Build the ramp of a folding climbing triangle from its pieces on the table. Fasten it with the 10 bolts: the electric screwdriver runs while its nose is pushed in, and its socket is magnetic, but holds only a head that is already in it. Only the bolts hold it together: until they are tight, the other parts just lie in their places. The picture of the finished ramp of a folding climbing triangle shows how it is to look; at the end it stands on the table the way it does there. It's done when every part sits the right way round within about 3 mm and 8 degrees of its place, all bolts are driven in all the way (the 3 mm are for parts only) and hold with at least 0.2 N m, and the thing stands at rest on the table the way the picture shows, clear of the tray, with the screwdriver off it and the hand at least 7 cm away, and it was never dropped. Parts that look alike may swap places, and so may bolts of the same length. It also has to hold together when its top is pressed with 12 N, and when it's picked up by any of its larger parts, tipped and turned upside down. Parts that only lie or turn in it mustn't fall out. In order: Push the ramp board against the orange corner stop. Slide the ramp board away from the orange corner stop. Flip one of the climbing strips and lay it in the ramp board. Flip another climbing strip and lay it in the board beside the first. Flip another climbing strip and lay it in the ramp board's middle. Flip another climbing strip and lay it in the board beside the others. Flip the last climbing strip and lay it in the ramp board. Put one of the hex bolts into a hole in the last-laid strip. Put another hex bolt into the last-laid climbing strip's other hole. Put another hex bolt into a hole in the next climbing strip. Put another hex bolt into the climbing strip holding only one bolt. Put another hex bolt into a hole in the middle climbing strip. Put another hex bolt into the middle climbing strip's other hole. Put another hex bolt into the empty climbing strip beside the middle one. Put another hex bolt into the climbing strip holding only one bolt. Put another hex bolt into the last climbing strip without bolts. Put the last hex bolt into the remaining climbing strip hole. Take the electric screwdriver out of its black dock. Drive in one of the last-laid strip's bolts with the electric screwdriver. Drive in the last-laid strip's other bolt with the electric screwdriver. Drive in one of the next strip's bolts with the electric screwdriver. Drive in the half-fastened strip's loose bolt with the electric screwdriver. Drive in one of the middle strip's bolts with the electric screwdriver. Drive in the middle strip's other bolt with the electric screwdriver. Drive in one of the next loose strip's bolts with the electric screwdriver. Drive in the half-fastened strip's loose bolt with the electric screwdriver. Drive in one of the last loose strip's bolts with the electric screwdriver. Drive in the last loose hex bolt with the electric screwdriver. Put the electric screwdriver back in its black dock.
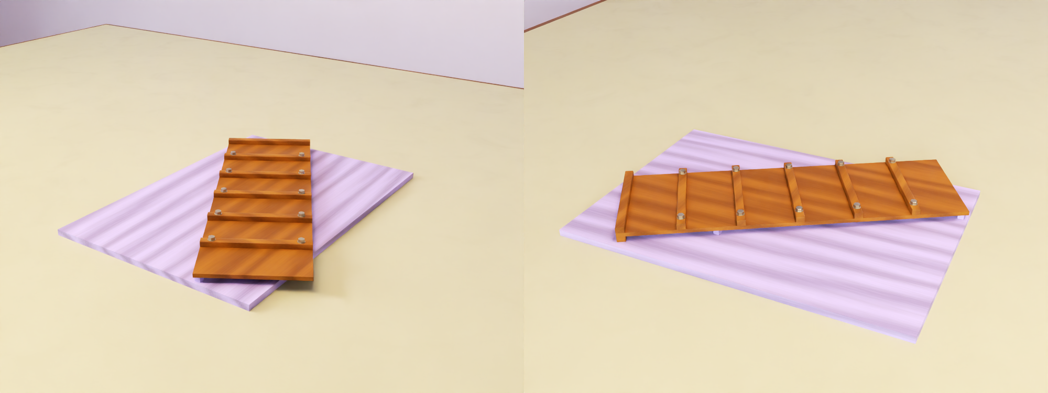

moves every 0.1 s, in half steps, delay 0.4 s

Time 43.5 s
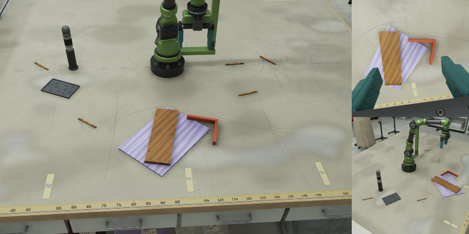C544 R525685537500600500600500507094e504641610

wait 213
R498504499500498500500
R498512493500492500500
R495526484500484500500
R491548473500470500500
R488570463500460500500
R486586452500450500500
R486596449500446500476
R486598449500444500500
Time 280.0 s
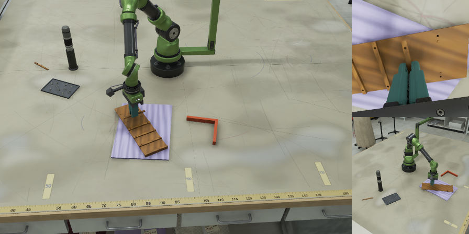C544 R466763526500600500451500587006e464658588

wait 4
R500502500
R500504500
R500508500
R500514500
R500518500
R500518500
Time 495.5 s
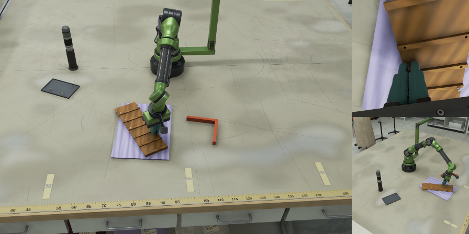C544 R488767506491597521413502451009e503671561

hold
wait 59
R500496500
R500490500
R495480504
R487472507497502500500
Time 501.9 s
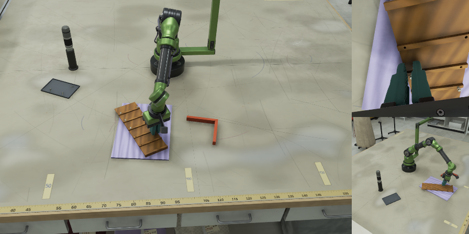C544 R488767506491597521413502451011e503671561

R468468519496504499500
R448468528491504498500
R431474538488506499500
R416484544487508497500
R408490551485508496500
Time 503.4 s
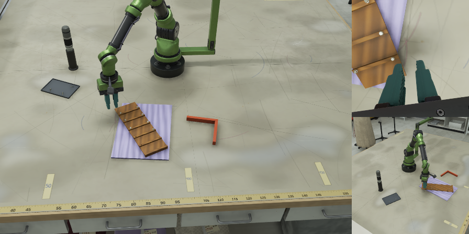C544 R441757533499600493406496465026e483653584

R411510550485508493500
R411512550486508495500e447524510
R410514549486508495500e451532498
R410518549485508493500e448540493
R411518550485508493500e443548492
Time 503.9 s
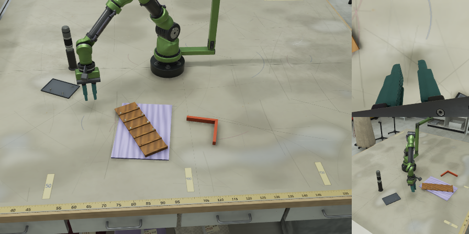C544 R417759547502598479404496473026e469654592

R418518545486506495500e445550493
R428518541488504496500e451550495
R447516530491504498500
R467510517494504498500e476528499
R484506508
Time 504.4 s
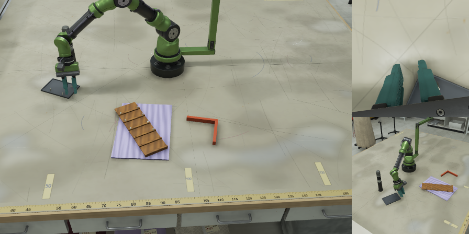C544 R393763561506594466402499481026e454663592

hold
hold
hold
hold
hold
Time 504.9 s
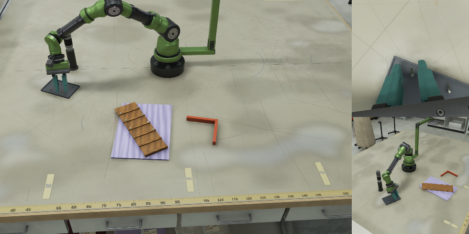C544 R383766566507591460401501483026e445673592

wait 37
R500500500500500500497
hold
hold
R500500500500500500497
hold
R500500500500500500497
hold
R500500500500500500497
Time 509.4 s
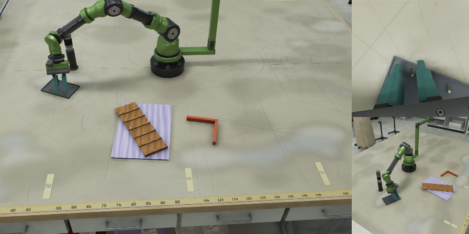C544 R383766566507591460401500483023e445673592

hold
R500500500500500500497
hold
R500502500
R500506500e500506490
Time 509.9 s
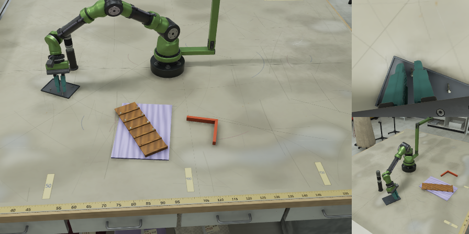C544 R383766566507591460401500483015e445673592

R500510500
R500514500e500512487
R499516502
R500514500e500512487
R500508500
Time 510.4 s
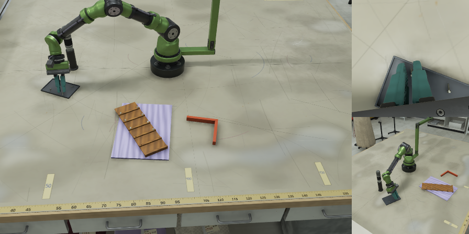C544 R383766566507591460401500483012e445673591

R500506500e503508487
hold
hold
hold
R500504500500500500497
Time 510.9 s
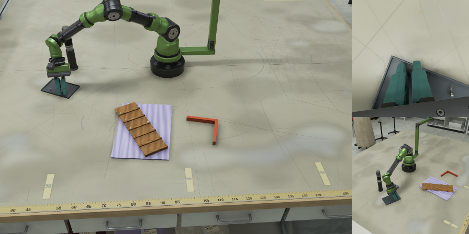C544 R383770566507591460401500483012e445676588

hold
hold
R500504500500500500507
R502504501500500500497
hold
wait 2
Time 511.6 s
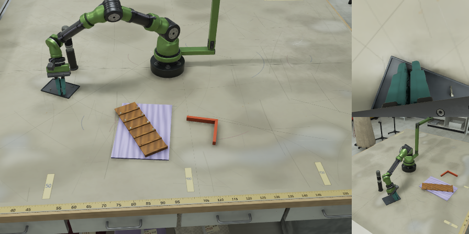C544 R382770566507591460401500483008e445677587

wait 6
R500500500
R500496500502502501500e504502491
R500490500503512500500e514500478
R499486502504526498500
R494486501503546500500
R492490501504566501500
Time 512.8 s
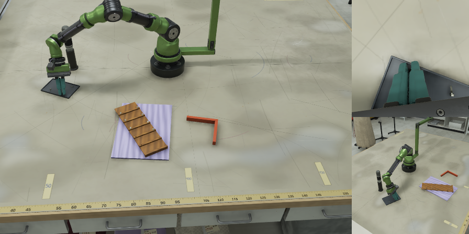C544 R383770566507591459401500483006e445676587

R492498501502574501500
R490504503499572502500
R493508502496558502500
R496512502496538502500
R499512502499520502500
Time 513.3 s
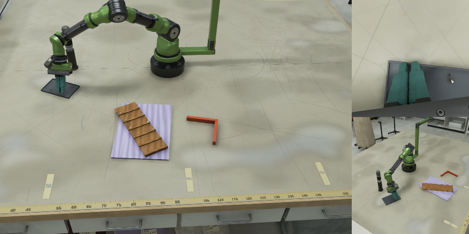C544 R382767566494592462401500516006e451674581

R500510500
R500508500500500500505
hold
R500502500500500500500
hold
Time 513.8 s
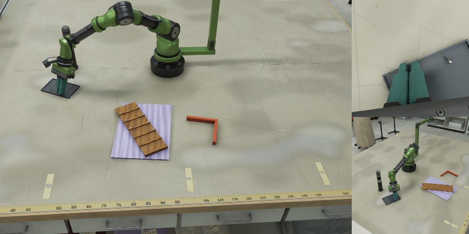C544 R380769567477591467418500558006e458674575

hold
hold
R500500500
R500494500
R500488500494500505515
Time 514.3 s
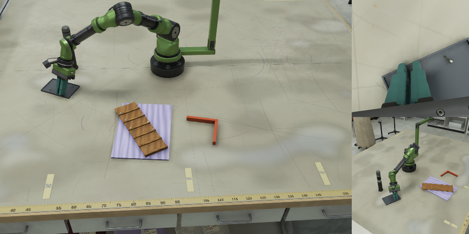C544 R380770567476591467419500558011e457674575

R500482500483500512500
R503482500469498521500
R503484500454498530500
R503488502448500536500
R500490503446500537500e458520526
R498492503455500533500e462542496
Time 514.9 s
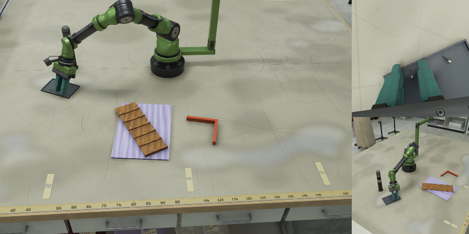C544 R380768567473588462419500558026e458672577

R498494503469502524500e473542482
R499496502483500512500
R500498500494500505500e493514492
R500500500
hold
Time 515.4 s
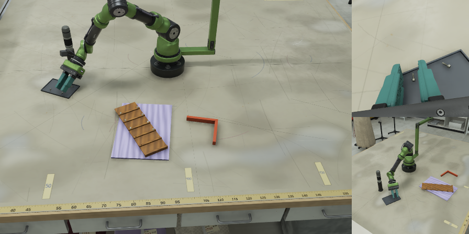C544 R381764567451552430418501558026e450672586

hold
hold
hold
hold
hold
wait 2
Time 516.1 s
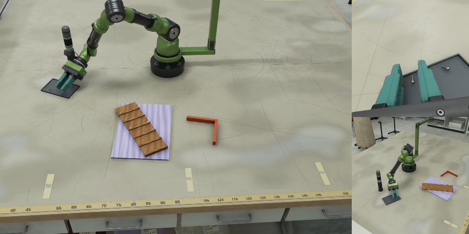C544 R380764568447544427419500559026e448676584

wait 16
R500502500500498500497
R501504498
R501508498
R500514500
R502516501500500500497
R502514501e494518491
R500512500500498500497e498520483
hold
R500502500500500500497e501510488
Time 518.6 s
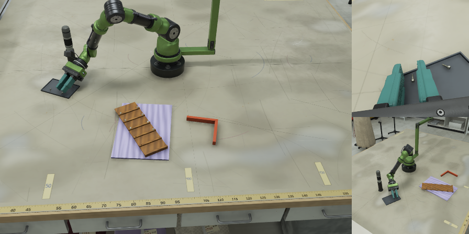C544 R380766568448544427418500558023e447677584

hold
R501502498500500500497
hold
R500502500500500500497
hold
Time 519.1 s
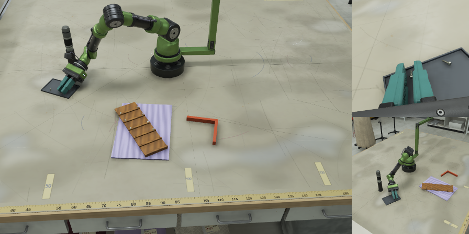C544 R381768568449544426418500557014e446681581

R500502500500500500497
hold
hold
hold
hold
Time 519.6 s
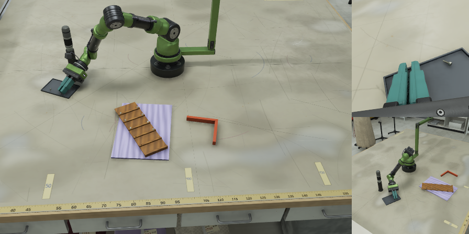C544 R381768568448543426418500557007e446681580

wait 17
R500498500
R502494501
R504482498505498504500
R510474493511494508500
R523470483522484517500
R537470471534474528500
R549472462542464537500
R557476458550458543500
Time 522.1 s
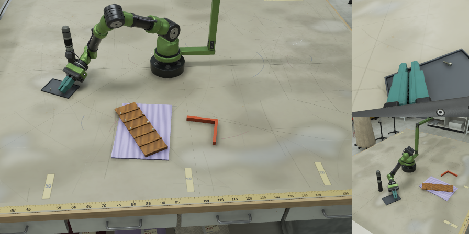C544 R381766567448544426418498557006e448679580

R560480455552452544500
R561484453550448543500
R560486455550446543500
R560484455548444542500
R561486453546442538500e576478495
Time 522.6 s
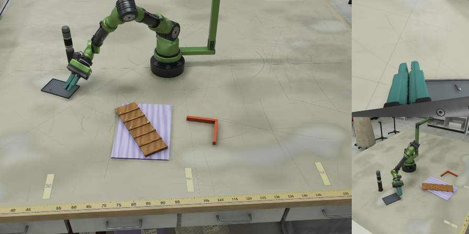C544 R392759560453554430412460527006e463669575

R561488453545440537500
R561490453542438537500
R560490455541436536500
R561492456539434532500
R561492456537432531500
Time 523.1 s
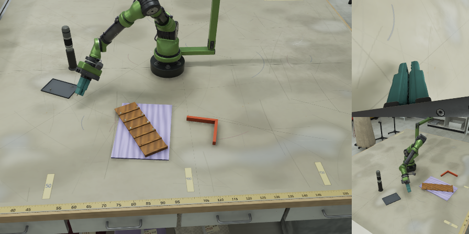C544 R408755547463569437438432461006e484661572

R561494453535430529500
R559494452534428528500
R559496452531426526500e530502500
R560498455529424525500
R561500456526424522500
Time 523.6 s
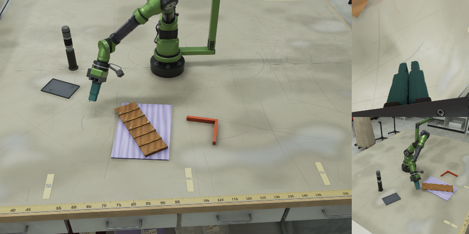C544 R425752535474581447499445417006e499657575

R562500455524422518500
R561500453522422517500e513510490
R560502455519420517500
R562504455518420516500
R561506453516420512500
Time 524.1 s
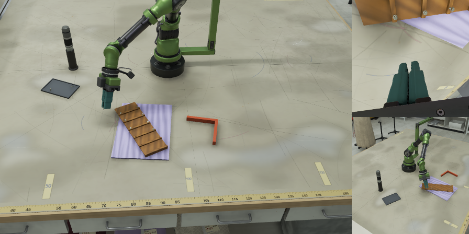C544 R441752523486590458566477429006e507657575

R560508455513420510500
R556510457511422508500
R549514462508432506500e495522476
R539518472506446502500
R526516482502466501500
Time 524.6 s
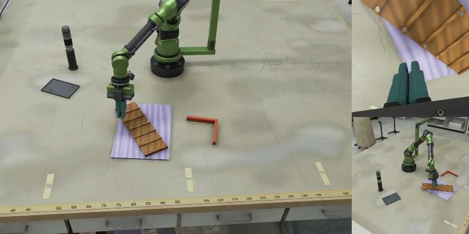C544 R457752510500595470600498492006e508659573

R512514491500484500500
R505510496500494500500
hold
hold
hold
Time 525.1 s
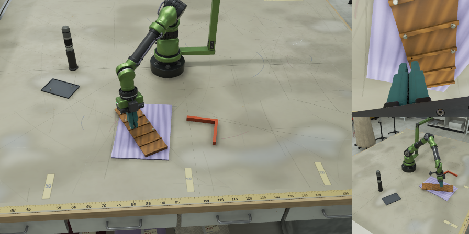C544 R469756501509597479589501546006e506664568

R500498500500500500500
hold
R500500500
hold
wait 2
R499504502
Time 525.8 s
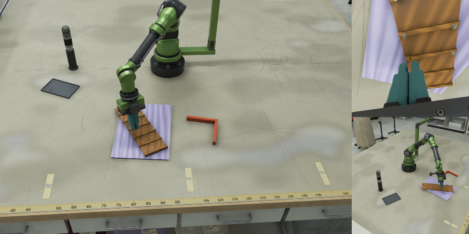C544 R469757501510597479587501549006e506664567

R499510502
R499520502
R499528502
R499528502
R497524500
R500520500
R500514500
hold
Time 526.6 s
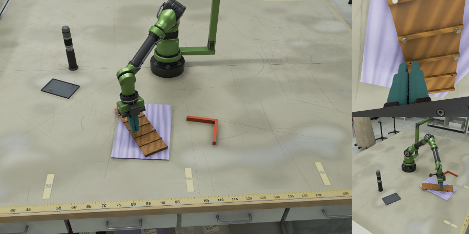C544 R469761501510597480587501549006e505666566

R500504500
hold
hold
hold
hold
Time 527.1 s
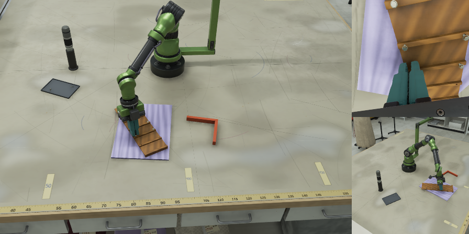C544 R469766501510597480587501549006e504668564

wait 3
R500502500
R499504502
R499506502
hold
R500504500500500500505
hold
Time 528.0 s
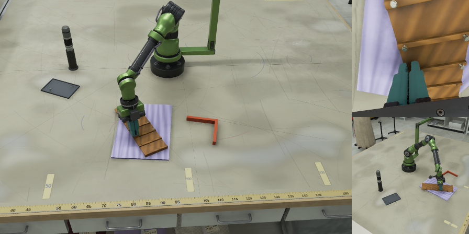C544 R469766501510597479587501548006e504668564

hold
R500500500
hold
hold
hold
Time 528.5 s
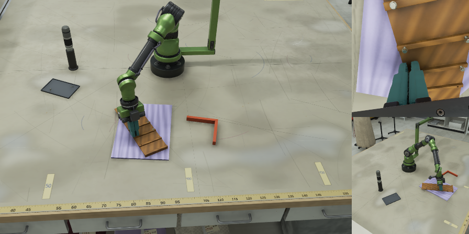C544 R469767501510597479587501549006e504668564

hold
hold
hold
hold
hold
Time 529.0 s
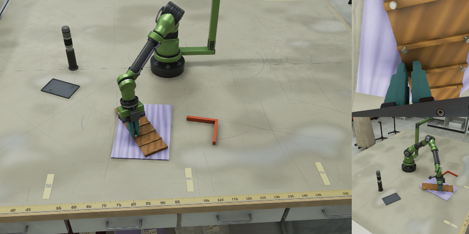C544 R469767501510597479587501548011e504668564

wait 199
R500498500
R500494500
R498486503500502500500
R491476508501506498500
R483470519504512495500
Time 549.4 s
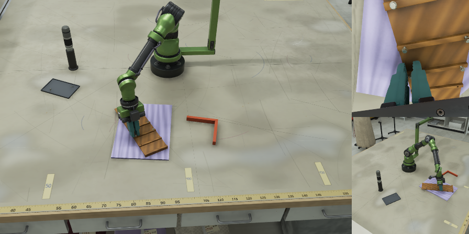C544 R469767501510597479587501548011e504668564

R467466533506522492500
R452470549510534487500
R440478562512544484500e476490509
R431486571513550483500
R426490574515552484500
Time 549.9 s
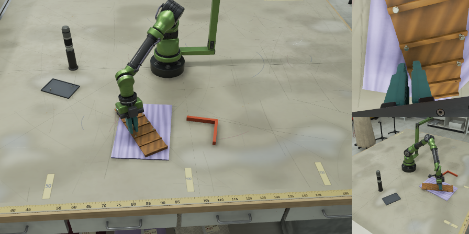C544 R467762503510597480590500544011e504666566

R425494576516552482515
R425498576518552483500
R426500574519552485500e457518490
R427502575518552486500
R427502575520552487500
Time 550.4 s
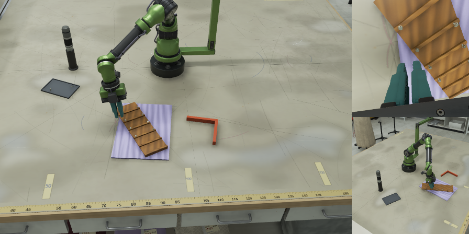C544 R451757520517597485599484505011e496663568

R427504575521550486500
R429508577523550487500
R427510575521550489500e438540493
R427512575523550490500
R427516575524550491500
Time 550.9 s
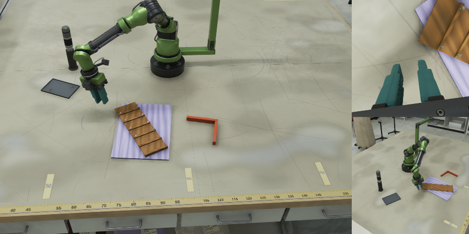C544 R431756540525596491585474455026e483667567

R426518574524550491500
R427520573524550491500
R431522571523546493500
R439522564522540494500
R450518552518534496500
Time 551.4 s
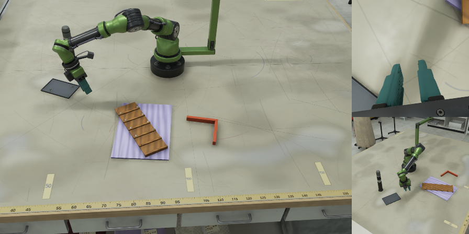C544 R412759561533594497552480417026e465678566

R466514535514524498500
R481508521508512499500
R493504510503504500500
hold
hold
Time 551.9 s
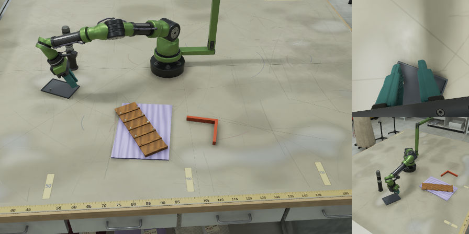C544 R394765578540592502513496401026e446691574

hold
hold
hold
hold
hold
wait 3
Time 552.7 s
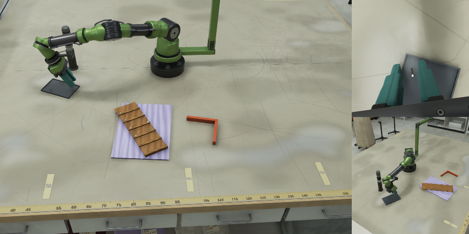C544 R392766581541591503508500400026e444693575

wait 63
R500500500500500500497
hold
hold
hold
R500500500500500500497
hold
R500500500500500500497
hold
R500500500500500500497
hold
R500500500500500500497
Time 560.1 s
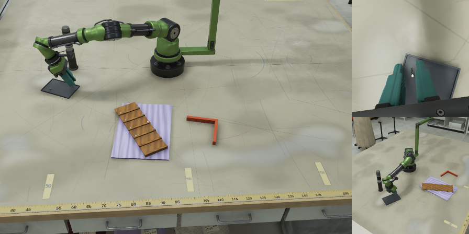C544 R392766581541591503508500400020e444693575

hold
hold
R498502499
R498504499500502500500
R500510500e499512494
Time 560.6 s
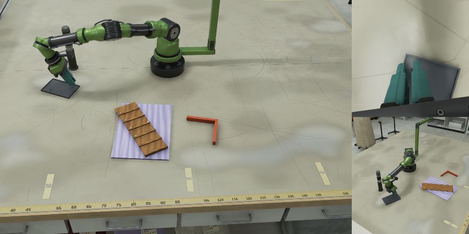C544 R392766581541591503508500400011e444693575

R500514500500502500503
R500516500
R500514500
R500512500
R500506500500500500503
R502504501500500500497
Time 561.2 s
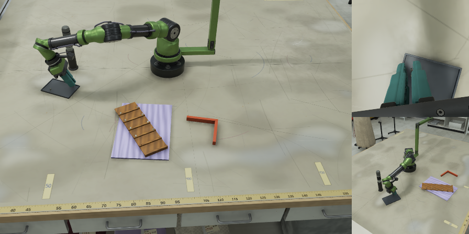C544 R392768581541591503506500400011e443695574

hold
hold
R502504501500500500497
R500502500500500500497
hold
